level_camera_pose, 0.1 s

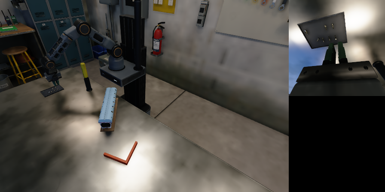R -681 646 967, -13 98 13, 70 0 72, 11. Base. Camera 1476, 1 62 79, 100 -2 0
R330661492487598513570500572011 B500500500

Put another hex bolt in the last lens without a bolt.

R326669493489599511572500570011
